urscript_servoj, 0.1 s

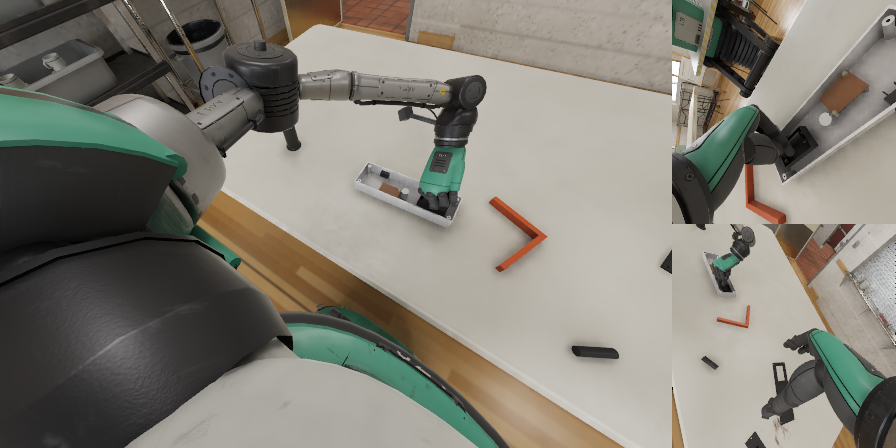R joints 21 66 30 109 95 -103 -22, 404 -408 317, 0 0 -100, 76 65 0, 96, tips 15 -12 123, 21 102 125, 4 106 125, -13 106 121, -28 105 102. L joints 86 27 -94 74 -66 86 38, 481 54 37, 15 -32 -94, 99 3 15, 0, tips 8 -54 119, 20 -35 118, 6 -45 68, -10 -41 61, -21 -40 55. Torso joints 221. Base. Head 35 54. Camera 121 42 492, 35 34 -87, 57 -82 -9
servoj([0.3620, 1.1538, 0.5244, 1.8978, 1.6532, -1.7942, -0.3829]) # right
rq_move(0) # right
set_thumb([0.015, -0.012, 0.123]) # right
set_index([0.021, 0.102, 0.125]) # right
set_middle([0.004, 0.106, 0.125]) # right
set_ring([-0.013, 0.106, 0.121]) # right
set_little([-0.028, 0.105, 0.102]) # right
servoj([1.4985, 0.4632, -1.6338, 1.2855, -1.1535, 1.4983, 0.6679]) # left
rq_move(255) # left
set_thumb([0.008, -0.054, 0.119]) # left
set_index([0.020, -0.035, 0.118]) # left
set_middle([0.006, -0.045, 0.068]) # left
set_ring([-0.010, -0.041, 0.061]) # left
set_little([-0.021, -0.040, 0.055]) # left
set_torso([0.221])
set_base([0.000, 0.000, 0.0000])
set_head([0.6165, 0.9430])

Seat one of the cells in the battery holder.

servoj([0.3632, 1.1550, 0.5237, 1.8979, 1.6543, -1.7940, -0.3818]) # right
set_index([0.021, 0.105, 0.125]) # right
set_middle([0.004, 0.107, 0.125]) # right
set_ring([-0.013, 0.107, 0.121]) # right
servoj([1.4960, 0.4608, -1.6360, 1.2820, -1.1560, 1.4968, 0.6670]) # left
set_thumb([0.019, -0.078, 0.106]) # left
set_index([0.023, -0.018, 0.107]) # left
set_middle([0.007, -0.044, 0.065]) # left
set_ring([-0.010, -0.042, 0.058]) # left
set_little([-0.021, -0.041, 0.053]) # left
set_head([0.6152, 0.9430])
